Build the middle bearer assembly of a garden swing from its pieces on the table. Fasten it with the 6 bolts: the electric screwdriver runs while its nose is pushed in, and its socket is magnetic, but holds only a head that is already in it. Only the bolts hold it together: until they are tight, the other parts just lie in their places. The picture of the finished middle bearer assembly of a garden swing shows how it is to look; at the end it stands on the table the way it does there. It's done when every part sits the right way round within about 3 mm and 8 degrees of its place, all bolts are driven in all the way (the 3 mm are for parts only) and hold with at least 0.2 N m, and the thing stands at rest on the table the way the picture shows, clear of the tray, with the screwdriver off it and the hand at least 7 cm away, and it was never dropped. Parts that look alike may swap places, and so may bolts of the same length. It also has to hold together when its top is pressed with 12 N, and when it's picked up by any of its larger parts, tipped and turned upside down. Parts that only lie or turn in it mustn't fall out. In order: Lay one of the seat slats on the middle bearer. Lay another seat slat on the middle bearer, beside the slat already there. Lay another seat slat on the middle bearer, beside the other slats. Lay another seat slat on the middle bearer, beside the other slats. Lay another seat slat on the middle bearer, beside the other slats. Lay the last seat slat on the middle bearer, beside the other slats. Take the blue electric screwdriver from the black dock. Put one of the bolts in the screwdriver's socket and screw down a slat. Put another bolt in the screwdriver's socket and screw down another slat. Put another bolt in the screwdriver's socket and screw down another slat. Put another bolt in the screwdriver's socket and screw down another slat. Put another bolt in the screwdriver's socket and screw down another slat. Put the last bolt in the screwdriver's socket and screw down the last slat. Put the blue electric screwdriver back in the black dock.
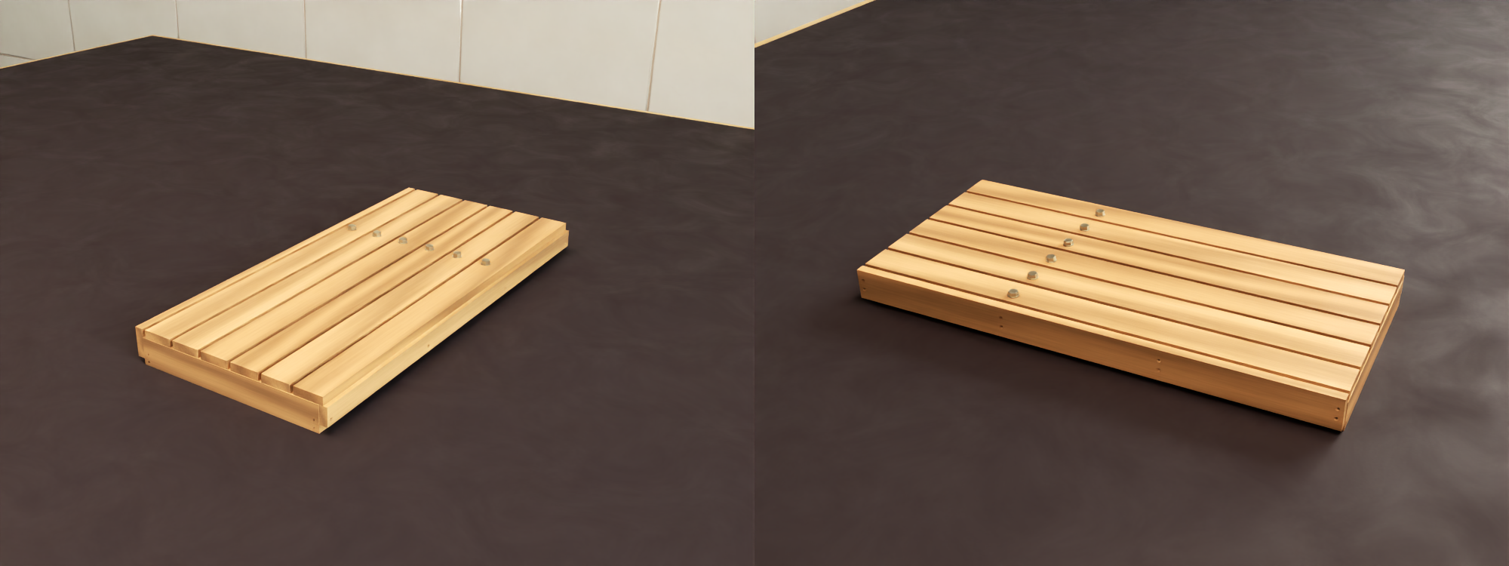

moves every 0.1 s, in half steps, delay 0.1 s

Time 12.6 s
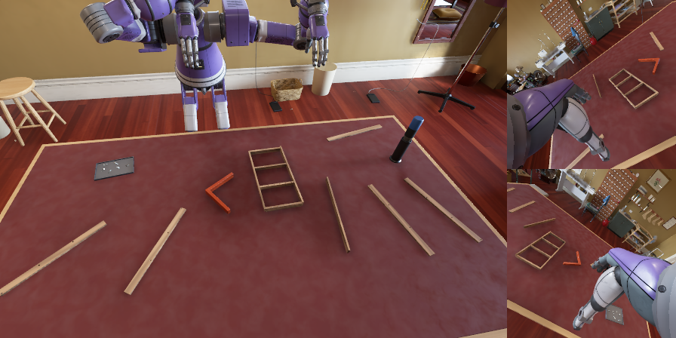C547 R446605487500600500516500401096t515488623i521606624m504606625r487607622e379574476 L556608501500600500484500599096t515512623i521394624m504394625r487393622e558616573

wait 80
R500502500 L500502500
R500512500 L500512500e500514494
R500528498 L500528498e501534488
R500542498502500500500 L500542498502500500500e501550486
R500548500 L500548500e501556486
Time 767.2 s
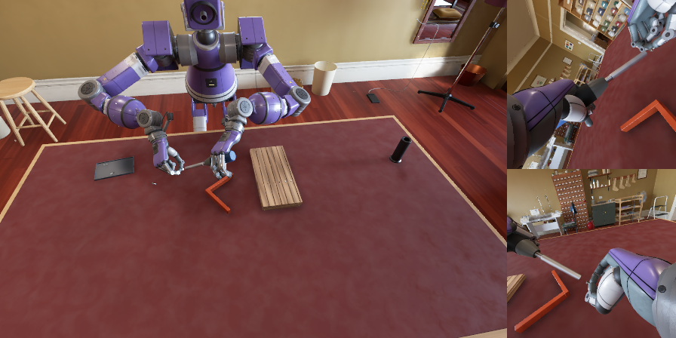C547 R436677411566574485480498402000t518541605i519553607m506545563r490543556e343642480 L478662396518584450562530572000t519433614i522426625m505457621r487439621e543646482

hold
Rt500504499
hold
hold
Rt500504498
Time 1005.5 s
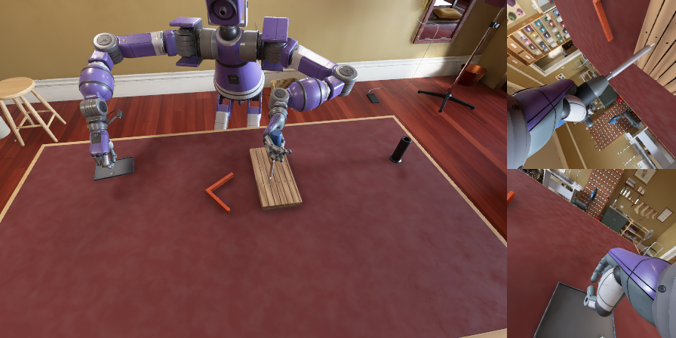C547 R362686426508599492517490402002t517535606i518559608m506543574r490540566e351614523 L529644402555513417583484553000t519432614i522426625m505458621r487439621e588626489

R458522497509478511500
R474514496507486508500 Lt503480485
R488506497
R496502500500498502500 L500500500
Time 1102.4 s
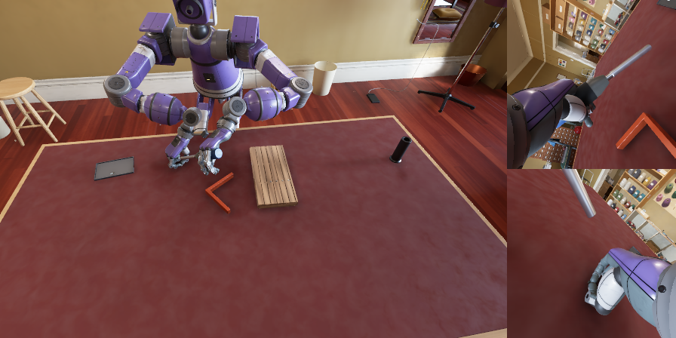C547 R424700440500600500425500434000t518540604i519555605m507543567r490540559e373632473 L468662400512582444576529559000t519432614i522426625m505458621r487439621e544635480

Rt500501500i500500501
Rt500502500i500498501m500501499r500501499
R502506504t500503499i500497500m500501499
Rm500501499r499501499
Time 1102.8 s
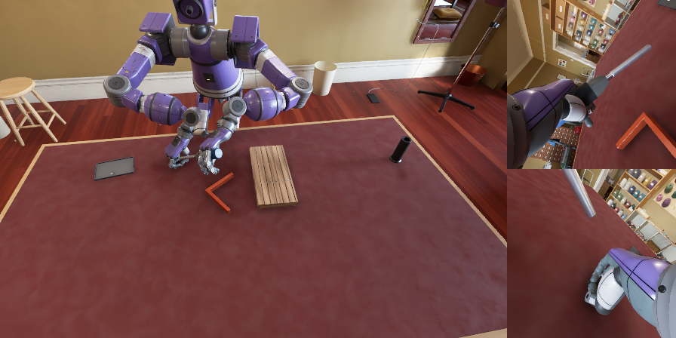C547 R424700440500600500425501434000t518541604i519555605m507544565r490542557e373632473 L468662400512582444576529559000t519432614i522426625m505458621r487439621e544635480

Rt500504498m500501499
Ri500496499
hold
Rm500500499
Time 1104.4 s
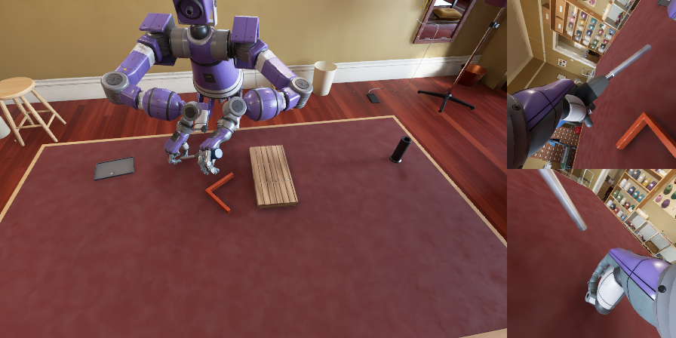C547 R425694441501600501425501434000t518541605i519554607m507545562r489543556e372629472 L468662400512582444576529559000t519432614i522426625m505458621r487439621e544635480

hold
R500492500498498498500
R500482498496496494500
R499480492491492487500
R499482484489488481500
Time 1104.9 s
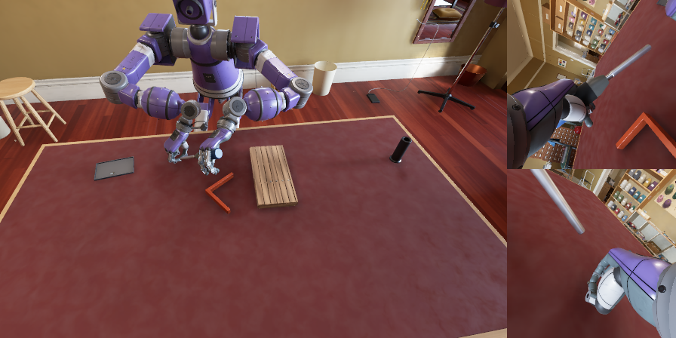C547 R425692440503600499426501432000t518541605i519554607m507545562r489543556e371628473 L468662400512582444576529559000t519432614i522426625m505458621r487439621e544635480

R499484482486486477500
R499484484482486475500e450492524
R501484484482486473500i501495497
R501482482482486473500t501504498
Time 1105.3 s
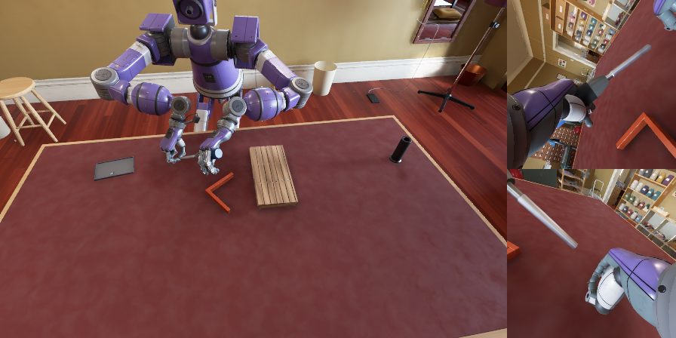C547 R425688436519598489434505425000t518541605i519554607m507545562r489543556e361626477 L468662400512582444576529559000t519432614i522426625m505458621r487439621e544635480

R501482482480484475500
R499480482478486478500
R499482484478488478500
R501484486478486476500
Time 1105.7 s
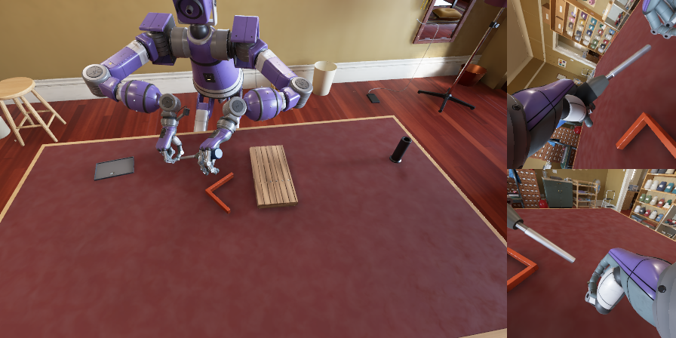C547 R426683432539590479444505417000t518541605i519554606m507545562r489543556e351627484 L468662400512582444576529559000t519432614i522426625m505458621r487439621e544635480

R501486484478486478500
R501486482478488480500e472510526
R505486484483492483500
R511486487491496491500
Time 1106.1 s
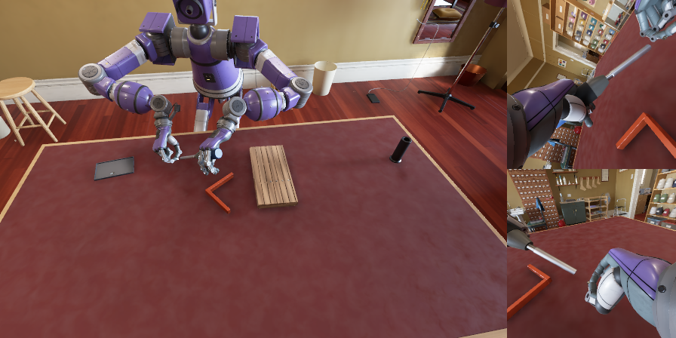C547 R427680428555578470453499412000t518541605i519554606m507545562r489543556e343630490 L468662400512582444576529559000t519432614i522426625m505458621r487439621e544635480

R512490493
R506496498498500498500
hold
hold
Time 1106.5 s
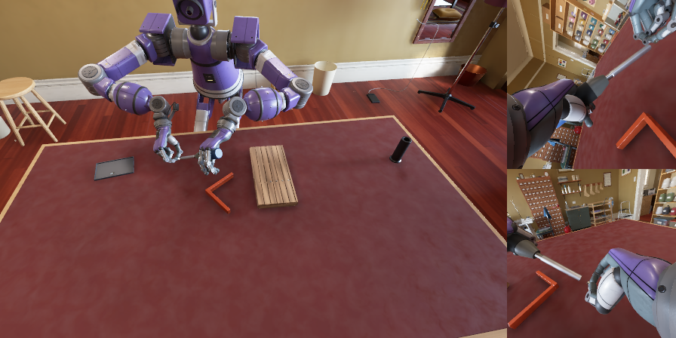C547 R429677426559574468455497411000t518541605i519554606m507545562r489543556e343630490 L468662400512582444576529559000t519432614i522426625m505458621r487439621e544635480

Rt500504499
hold
hold
hold
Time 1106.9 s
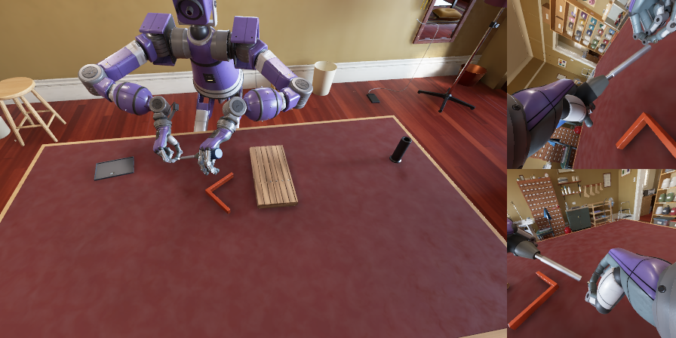C547 R429677426559574467454497411000t518541605i519554607m507545562r489543556e343631491 L468662400512582444576529559000t519432614i522426625m505458621r487439621e544635480

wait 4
R502498498
R508494495
R512490495
R510492493
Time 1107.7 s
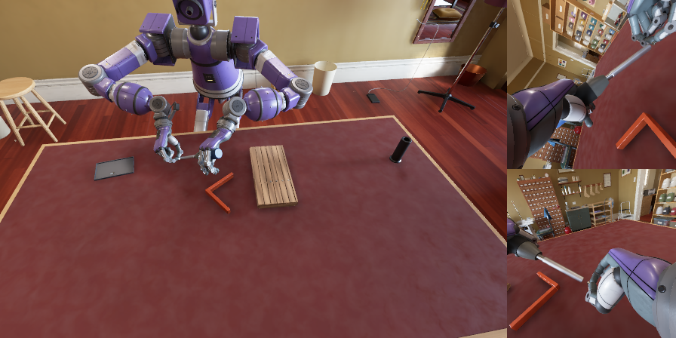C547 R430677425559574467455497411000t518542605i519554607m507545562r489543556e344630490 L468662400512582444576529559000t519432614i522426625m505458621r487439621e544635480

R508494493
R506494498
R504496500
hold
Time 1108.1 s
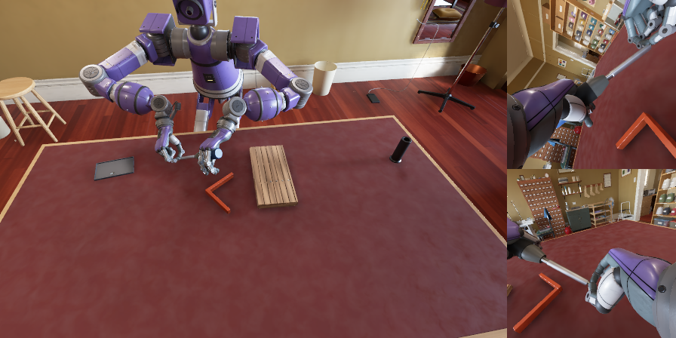C547 R432675424559574467454497411000t518542605i519554607m507545562r489543556e345630488 L468662400512582444576529559000t519432614i522426625m505458621r487439621e544635480

hold
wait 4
R502500500502498500500
R502500498508494495500
R502502498514490493500
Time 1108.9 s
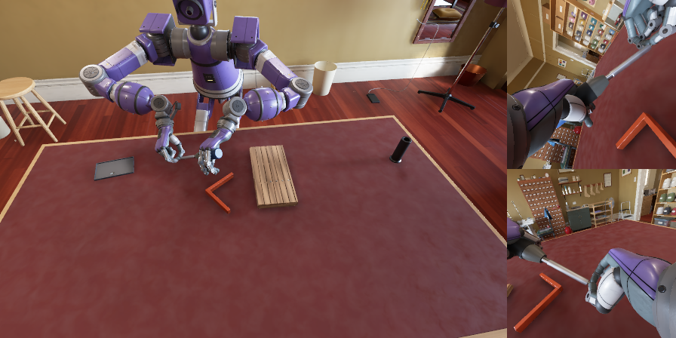C547 R432675424560574468455498411000t518542605i519554607m507545562r489543556e345630488 L468662400512582444576529559000t519432614i522426625m505458621r487439621e544635480

R500502498519486491500e490476505
R500502498523484488500
R498500498523484486500t500502500i501496497
R498500500523484486500t500502499m500500501
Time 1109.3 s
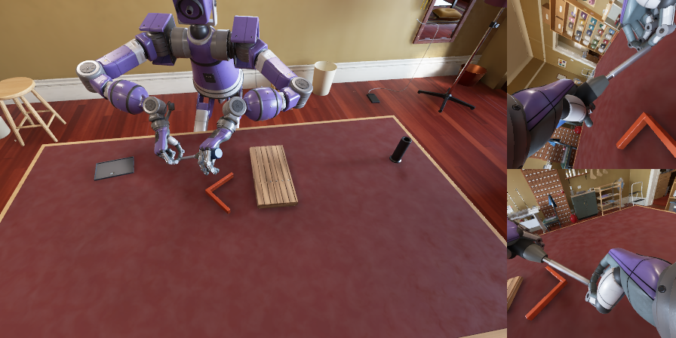C547 R433676424567572484464513408000t518542605i519554607m507545562r489543556e344626489 L468662400513582444576529559000t519432614i522426625m505458621r487439621e544635480

R498500500523482488500t500503499i501495496
R500498498523484488500e503468492
R500498498519488489500i501494496 L500496500
R500498498514490493500
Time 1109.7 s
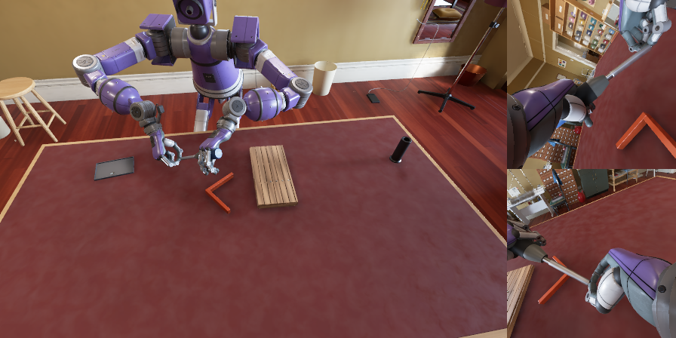C547 R433675425575566505478532408000t518541605i519554607m507545563r489543556e343620489 L468662400513582444576528559000t519432614i522426625m505458621r487439621e544635480

Rt500504498m500500499
R500500500502498498500
hold
hold
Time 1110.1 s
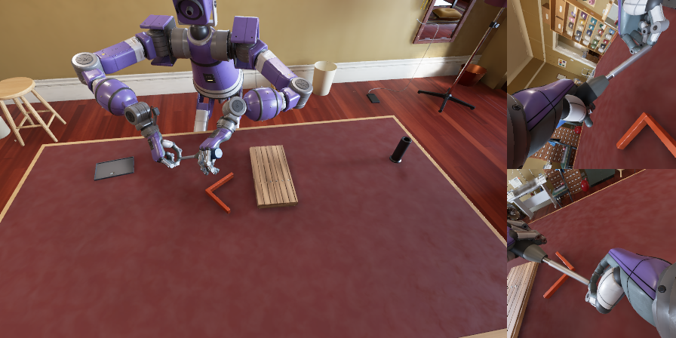C547 R433675425577563513484539409000t518541605i519554607m507545562r489543556e343618488 L468662400513582444576529559000t519432614i522426625m505458621r487439621e544635480

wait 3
R500502502
R498504502
hold
hold
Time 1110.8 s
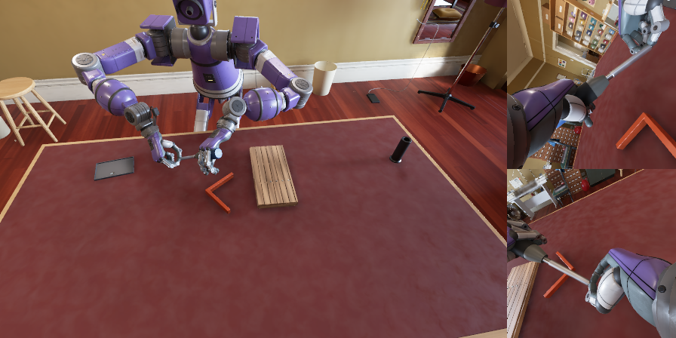C547 R433675425577563513484539409000t518541605i519554607m507545562r489543556e343619488 L467662400513582444576528559000t519432614i522426625m505458621r487439621e544635480

Rt500504499
hold
hold
hold
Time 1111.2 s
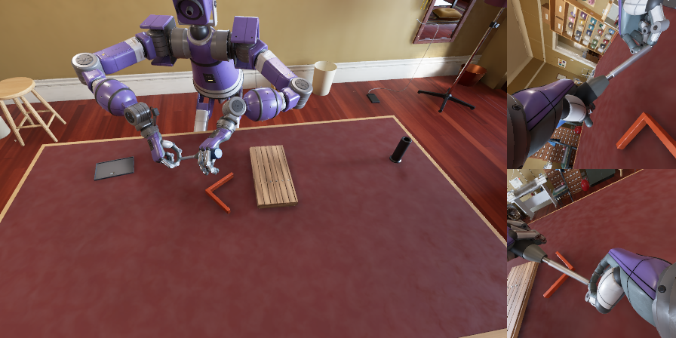C547 R433676425577563513484539409000t518542606i519554607m507545562r489543556e343619488 L467662400513582444576528559000t519432614i522426625m505458621r487439621e544635480

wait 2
Rt500503499
Rt500501500i500498499
Rt500499500i500501500 Lt502480485
hold
Rt500498500i500502500
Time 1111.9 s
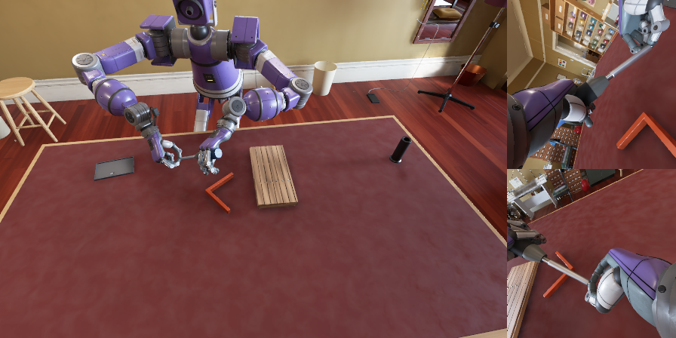C547 R433676425577563513484539409000t518541606i519555607m507545562r489543556e343619488 L468662400513582444576528559000t519432614i522426625m505458621r487439621e544635480

Rt500497500i500503500
Rt500497500
Ri500501500
R500500500t500498500m500499503r500499503
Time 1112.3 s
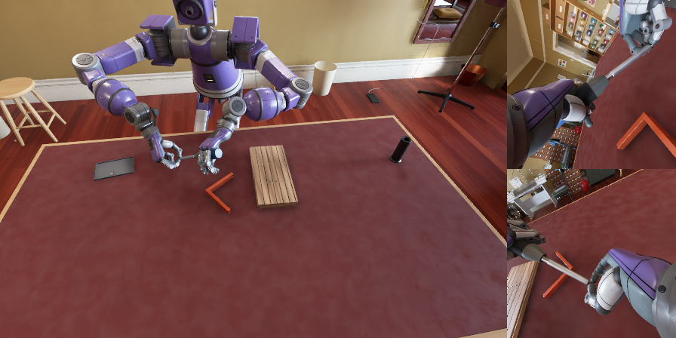C547 R433676425577563513484539409000t518538606i519557607m507545562r489543556e343619488 L468662400513582444576529559000t519432614i522426625m505458621r487439621e544635480

R496502502m500499506r500499505
R492504505i499501501m500500507r501499505
R490506507t499499501m500500506r501499505
R490506507m500500505r500499505 Lm500506496
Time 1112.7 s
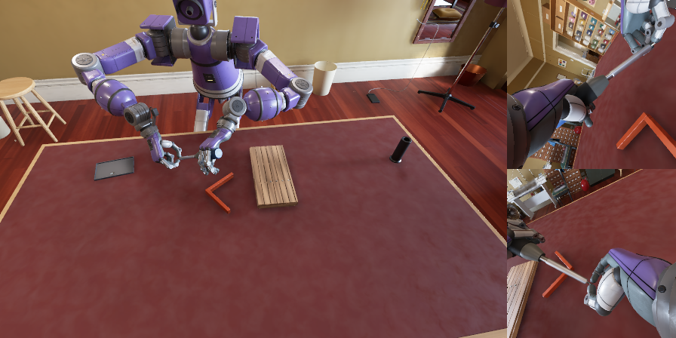C547 R432676426577563513483539409000t518537606i519558607m507544568r490541561e342619489 L468662400512582444576529559000t519432614i522426625m505458621r487439621e544635480

R492504503m500499504r500499504
R496502500498502500500t500499500m500500502 Lm500506497
Rm500500502 Lt503480485m500505498
R502500500500500500500
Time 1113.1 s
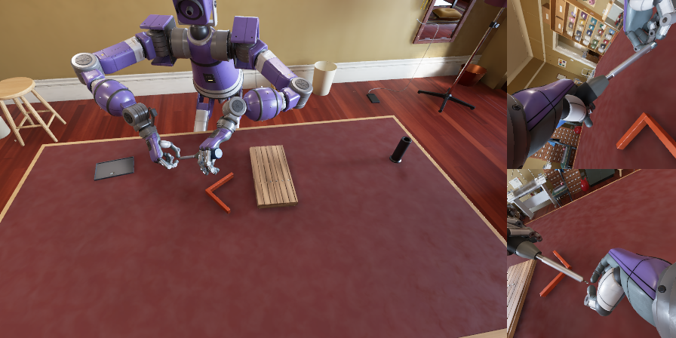C547 R430677426577563512483538409000t517536607i518559608m507543573r490540566e341620490 L468662400512582444576529559000t519432614i522426625m505459620r487439621e544635480

hold
R500500500
hold
hold
hold
